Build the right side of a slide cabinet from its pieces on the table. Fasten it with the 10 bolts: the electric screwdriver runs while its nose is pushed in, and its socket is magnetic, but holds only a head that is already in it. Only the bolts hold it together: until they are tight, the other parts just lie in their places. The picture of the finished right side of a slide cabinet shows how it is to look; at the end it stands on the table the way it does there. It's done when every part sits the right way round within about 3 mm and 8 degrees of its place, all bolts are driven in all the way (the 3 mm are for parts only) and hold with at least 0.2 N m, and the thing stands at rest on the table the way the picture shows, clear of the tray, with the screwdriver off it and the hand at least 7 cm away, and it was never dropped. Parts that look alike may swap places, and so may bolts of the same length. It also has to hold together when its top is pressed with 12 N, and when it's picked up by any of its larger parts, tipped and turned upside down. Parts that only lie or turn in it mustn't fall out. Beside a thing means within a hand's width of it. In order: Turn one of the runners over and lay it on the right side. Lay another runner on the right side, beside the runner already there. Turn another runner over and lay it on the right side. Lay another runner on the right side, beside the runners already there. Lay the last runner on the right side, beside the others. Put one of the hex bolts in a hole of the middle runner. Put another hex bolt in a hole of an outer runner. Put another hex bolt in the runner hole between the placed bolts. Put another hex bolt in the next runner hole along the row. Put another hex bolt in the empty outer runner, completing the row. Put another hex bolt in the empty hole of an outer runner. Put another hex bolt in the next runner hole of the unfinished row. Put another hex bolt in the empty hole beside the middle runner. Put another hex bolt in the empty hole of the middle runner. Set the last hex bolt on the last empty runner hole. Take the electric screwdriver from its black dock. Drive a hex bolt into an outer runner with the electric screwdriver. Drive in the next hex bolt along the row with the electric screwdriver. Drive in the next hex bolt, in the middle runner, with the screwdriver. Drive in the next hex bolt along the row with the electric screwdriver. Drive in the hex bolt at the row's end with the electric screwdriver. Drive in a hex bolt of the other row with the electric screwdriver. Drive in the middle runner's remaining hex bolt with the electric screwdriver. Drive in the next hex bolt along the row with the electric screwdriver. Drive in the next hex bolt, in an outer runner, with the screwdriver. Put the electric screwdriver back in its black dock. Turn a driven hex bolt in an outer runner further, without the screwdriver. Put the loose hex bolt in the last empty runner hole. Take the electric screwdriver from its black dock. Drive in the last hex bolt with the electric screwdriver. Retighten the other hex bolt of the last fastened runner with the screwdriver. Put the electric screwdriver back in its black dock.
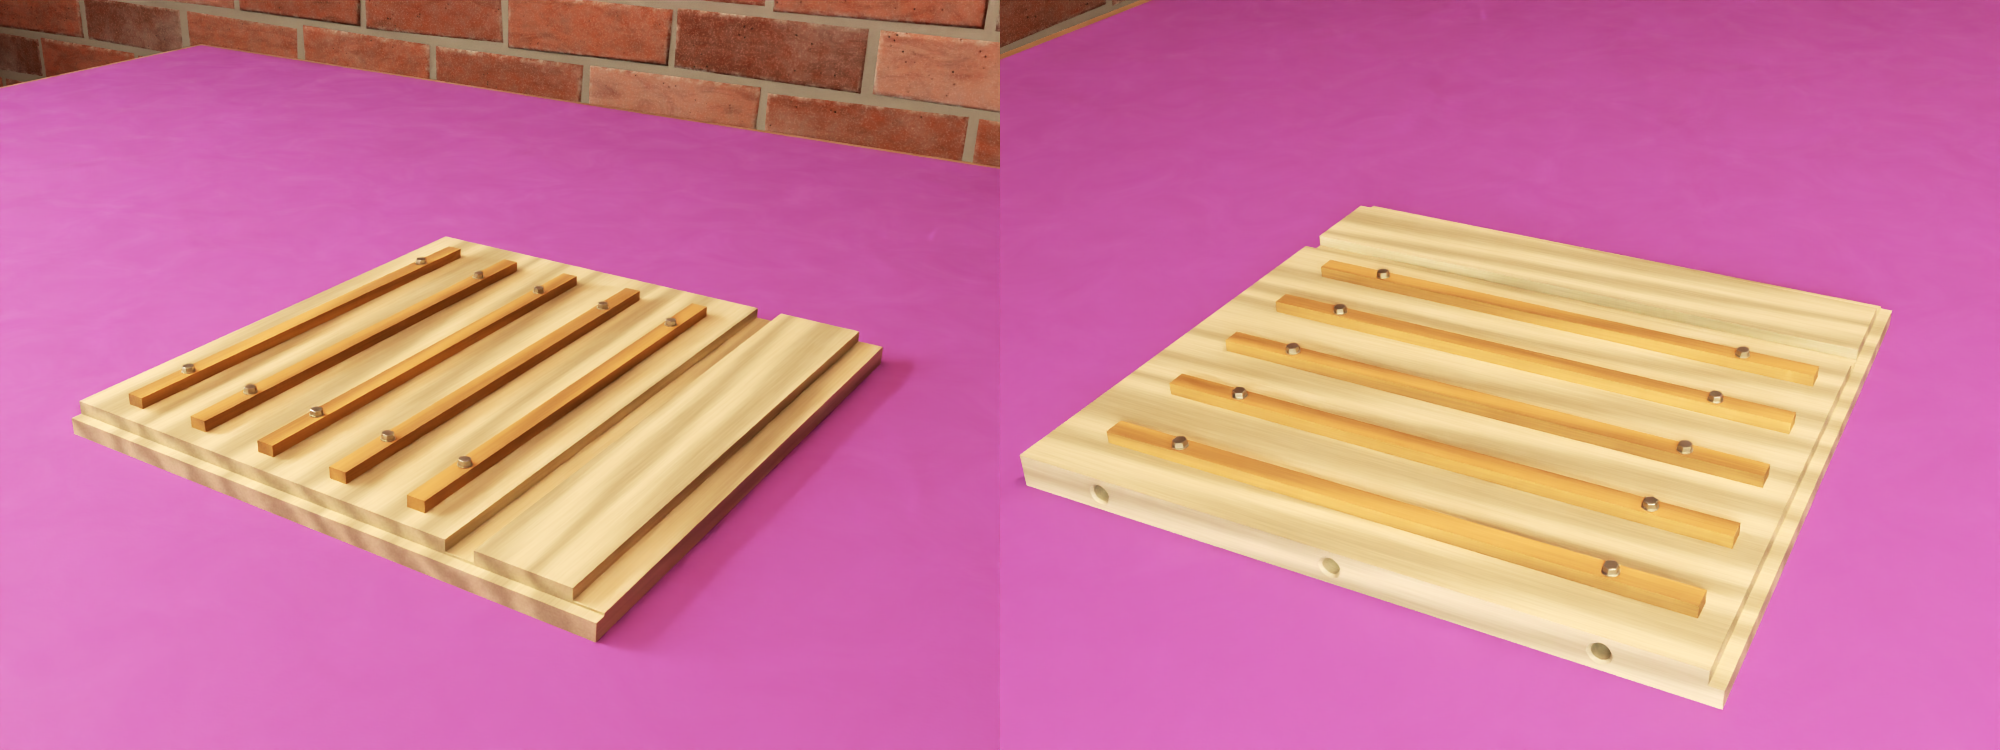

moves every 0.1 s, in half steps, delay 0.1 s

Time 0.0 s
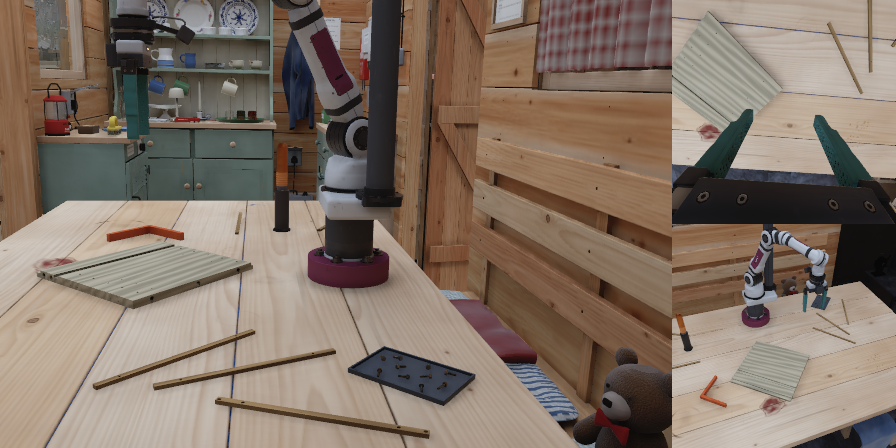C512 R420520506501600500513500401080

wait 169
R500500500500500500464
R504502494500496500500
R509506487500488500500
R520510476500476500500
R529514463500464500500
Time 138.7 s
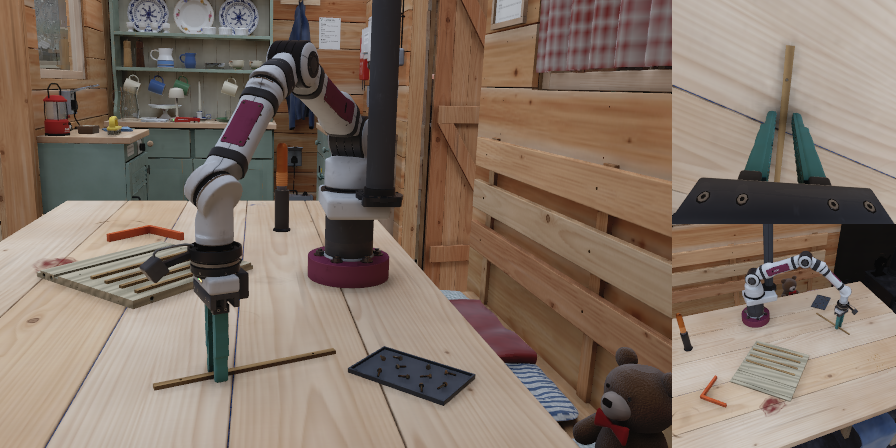C512 R461595444499600499453500588020

hold
hold
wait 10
R500498500
R498492501
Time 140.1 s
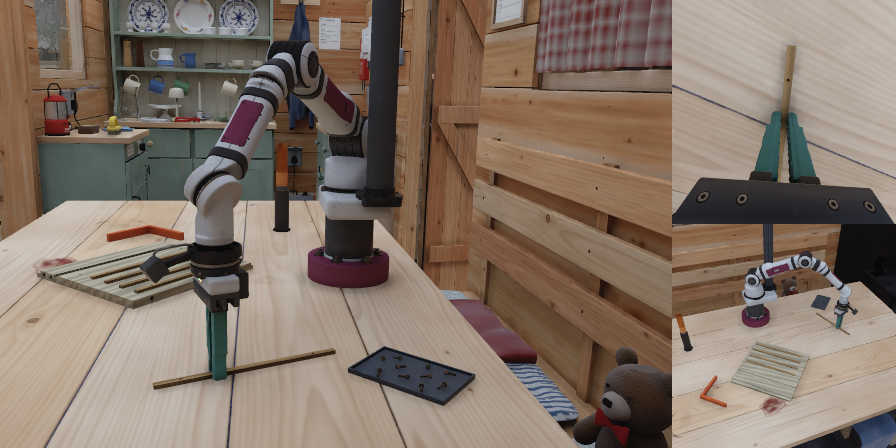C512 R461595444500600499453500588008

R497484503500502500500
R494478516500508500500
R489474529500516500500
R478472552502530499500
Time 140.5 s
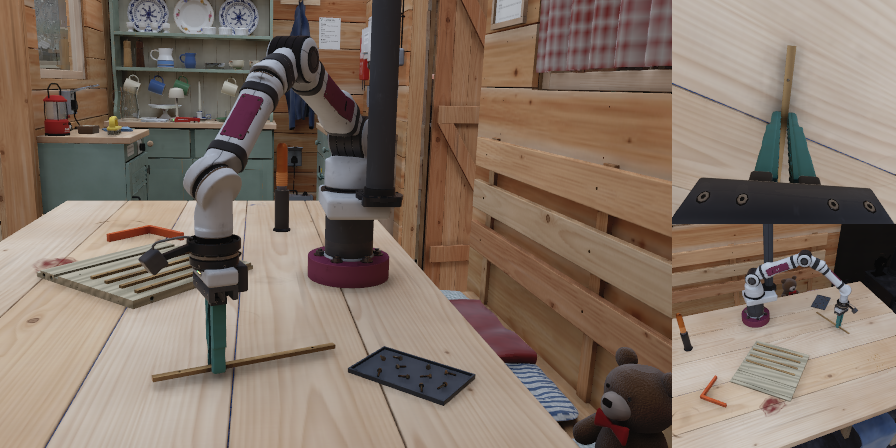C512 R460591446499600499456501590008

R468474570502540499500
R461478584502548499500
R456482592502552499500
R454482596502556499500
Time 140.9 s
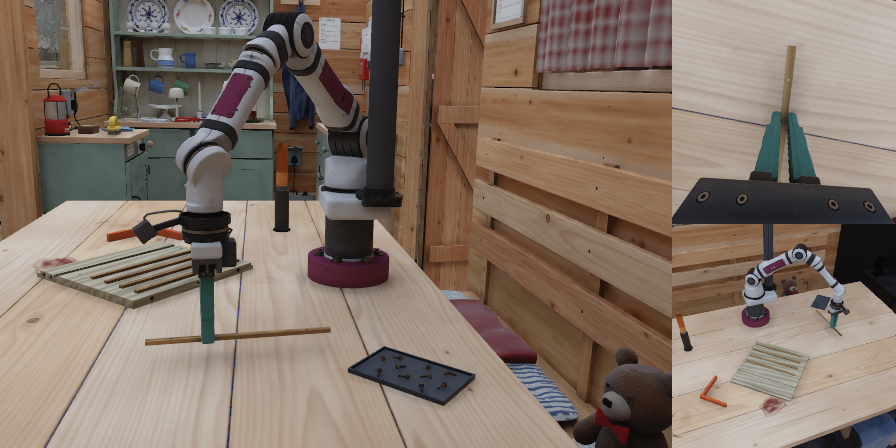C512 R454586458499600498479502598008

R454482596504556500500
R455484595504556500500
R455486595504556500500
R458488596503556501500
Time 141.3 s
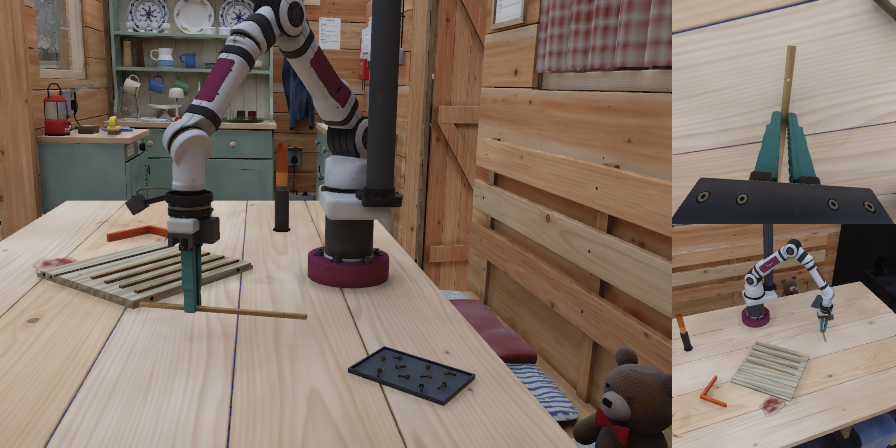C512 R444583478499600499519502598008

R459490598503554501500
R462492599502554499500
R462492599504556498500
R458494596504556500500
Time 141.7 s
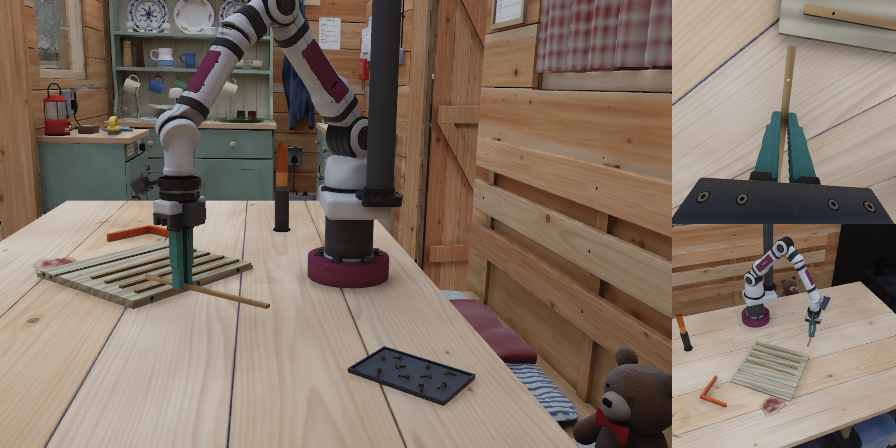C512 R436580498499600499555502583008

R456498597504556500500
R454502598503556501500
R455502600503556501500
R455502600503556501500
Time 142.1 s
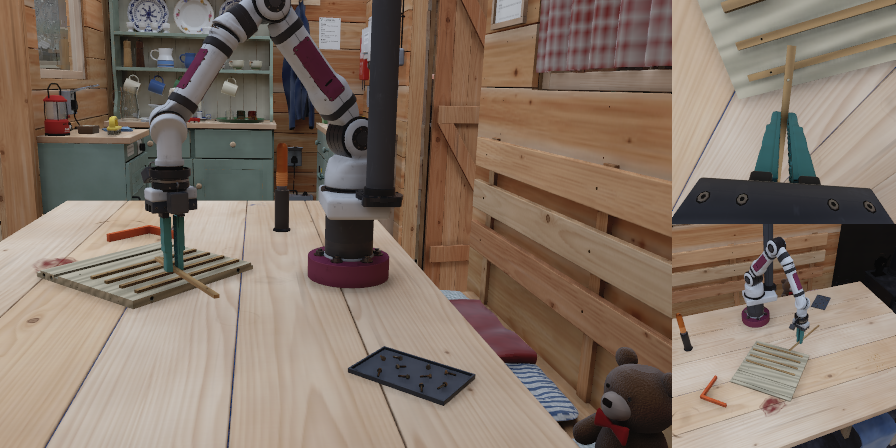C512 R427580518500600499583501555008

R456502597503556501500
R456502597503556501500
R458504596504556500500
R457506599504558500500
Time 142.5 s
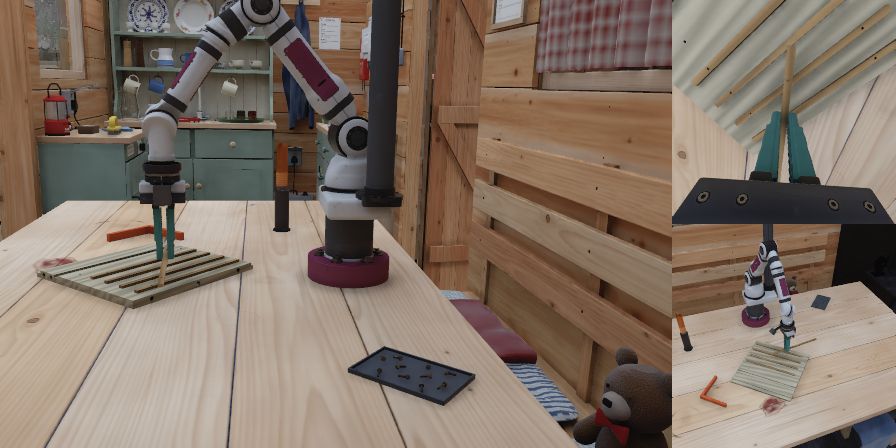C512 R417580541500600499599500513008

R454510598503556501500
R451510599503556501500
R451510599503554501500
R456510592503550501500
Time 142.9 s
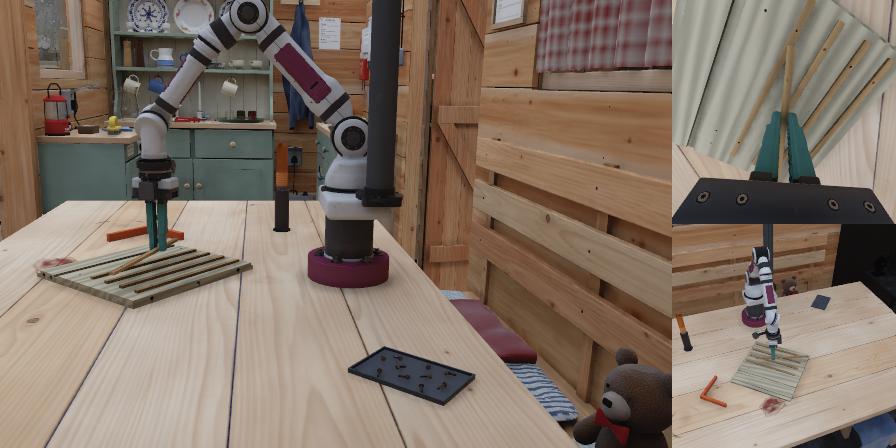C512 R408582561501600500596500473008

R464514580503546501500
R473520561503536501500
R483522541503522501500
R491518519501510502500
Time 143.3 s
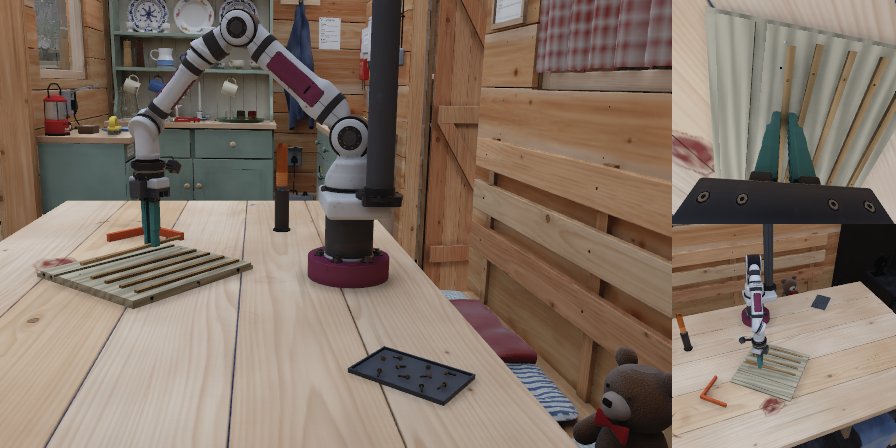C512 R402585574501600500586500449008

R496512506500504500500
hold
R498502501
hold
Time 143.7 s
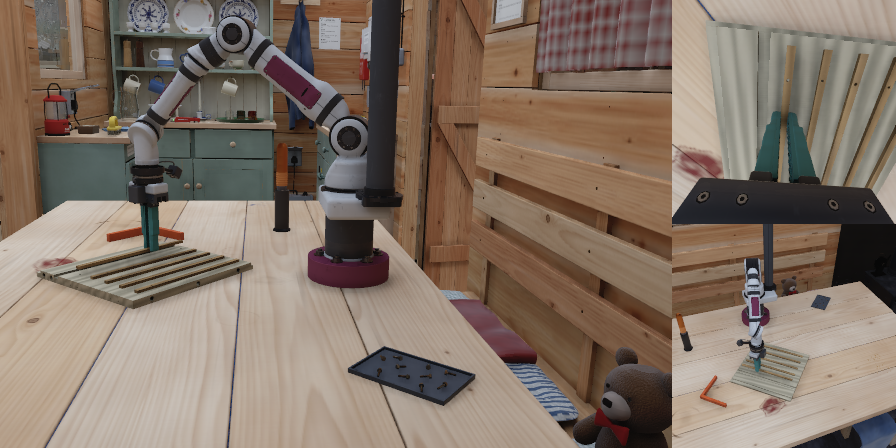C512 R401587577501600501583500444008

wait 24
R501502502
R501506502
R502508499
R502510499
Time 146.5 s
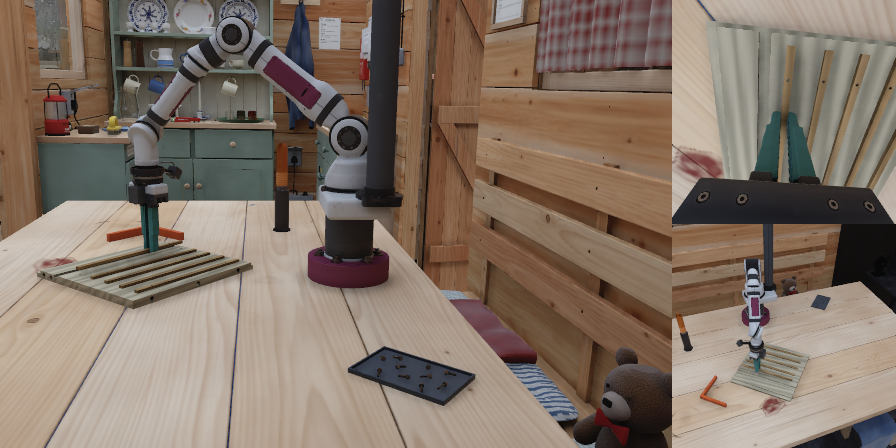C512 R401588577501600501583500444008

R500512500
R500512500
hold
R500502500500500500515
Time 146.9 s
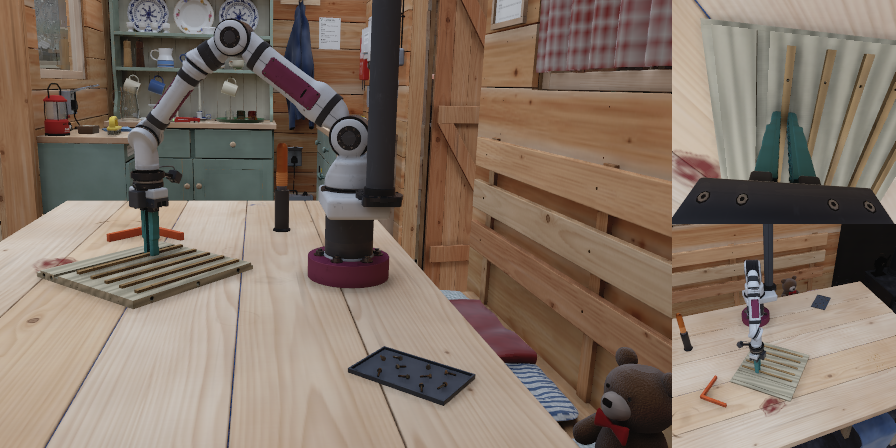C512 R401590577501600501583500444008

R500502500500500500511
hold
R500500500
hold
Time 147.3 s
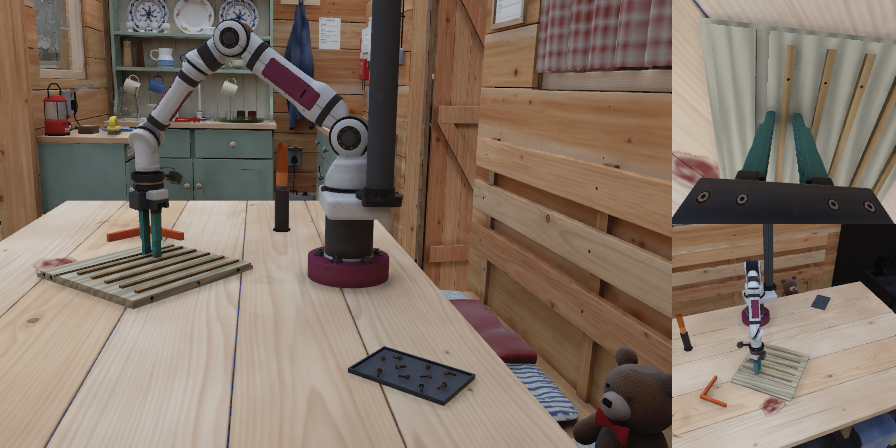C512 R401591577501600501583500444021

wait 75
R500496500
R502490499500500500497
R506484489498500501507
R513480474497502499500
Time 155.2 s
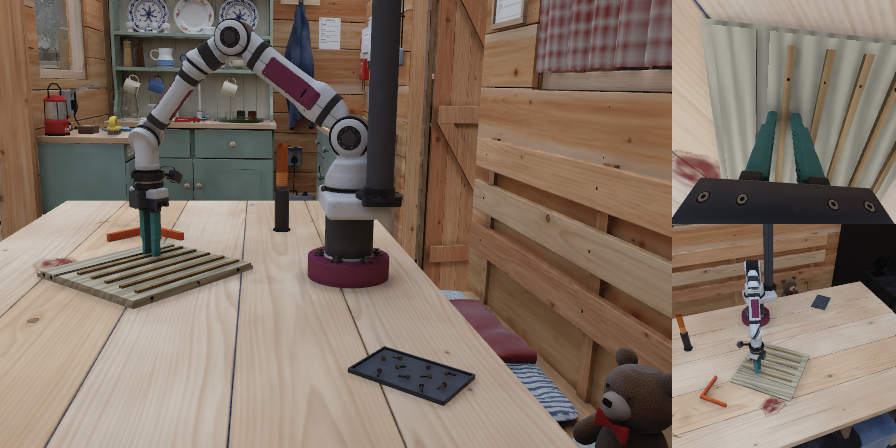C512 R401590577501600501583500444019

R526480455494504496500
R538480439489506496500
R547482426487508495500
R552484417488508492500
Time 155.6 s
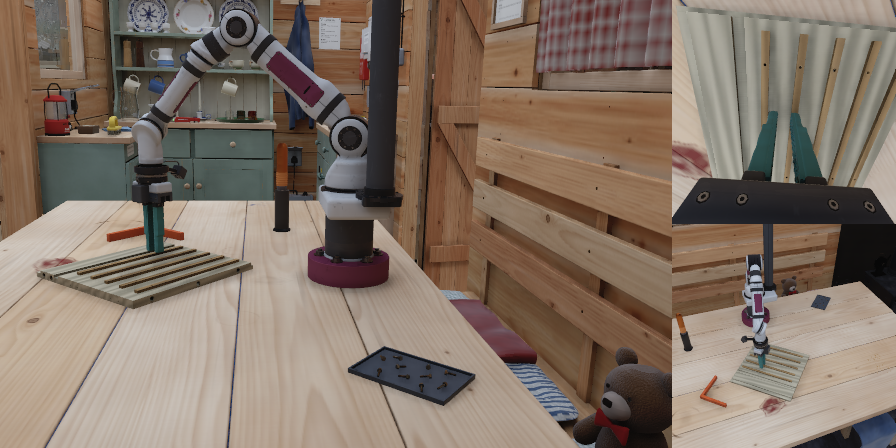C512 R406586569501600497582497442016

R557488413487508491500
R559490414486508489500
R562492415487508486500
R560492415489508485500
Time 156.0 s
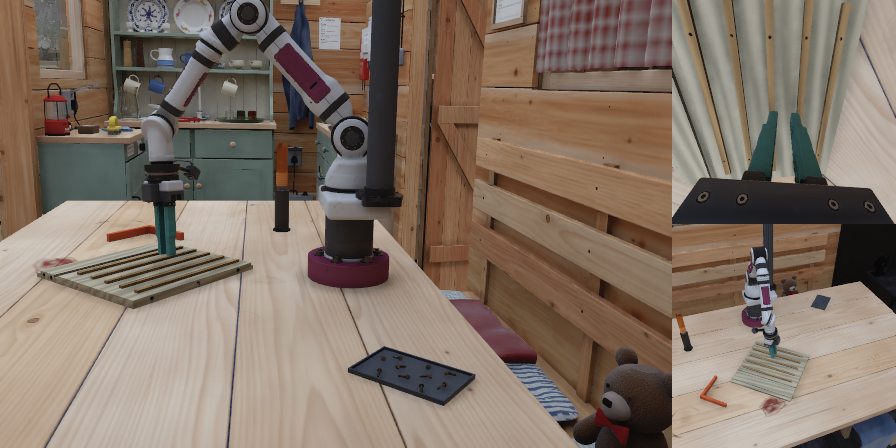C512 R417583551506599489578488438016

R563494416490508483500
R567494415492508482500
R568492414494508481500
R567490415495506478500
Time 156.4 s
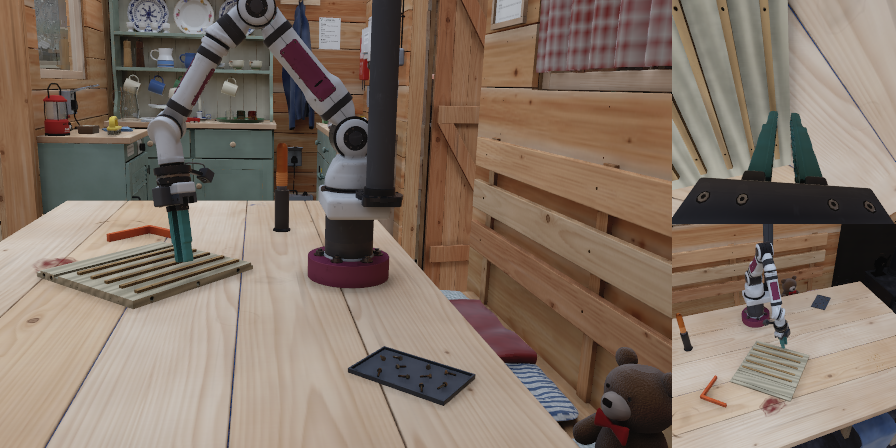C512 R431581534516597483572477435016

R568492418498506477500
R572498421500506476500
R573502423503506477500
R569500425504506476500
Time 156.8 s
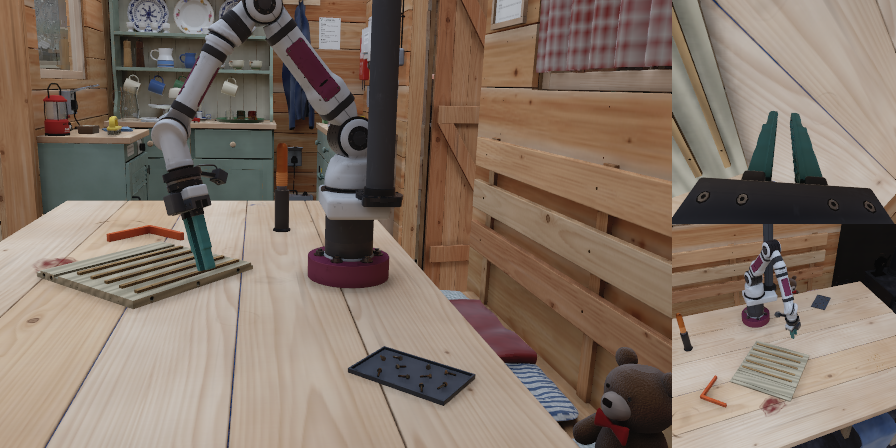C512 R445580517529594482565467431016

R571500424506506475500
R573502425511504475500
R576504426513504476500
R578506425514504478500
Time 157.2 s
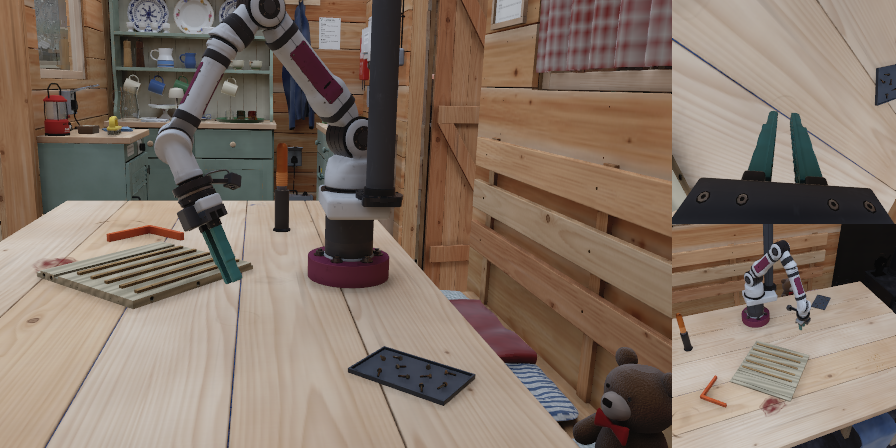C512 R460580502543589487557462427016

R577508428517502479500
R578506429519502478500
R580506430520502480500
R582504430521502484500
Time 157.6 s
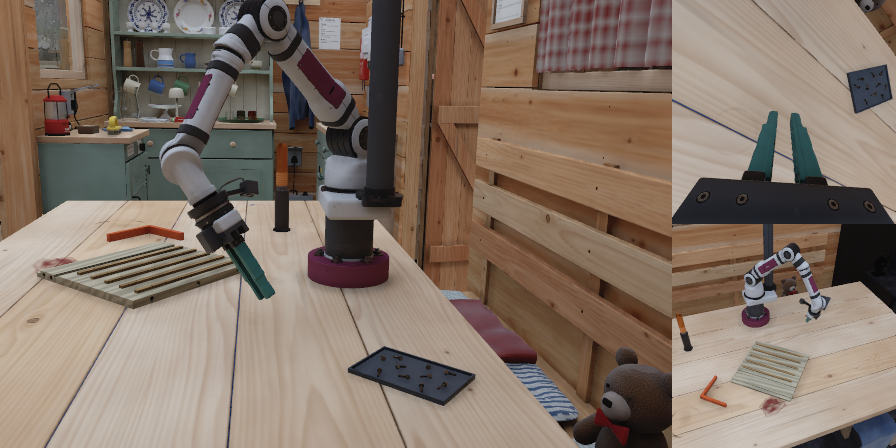C512 R476581487555583498550465421016

R582504430522502486500
R583506431523502487500
R585506435523502487500
R586506437524502489500
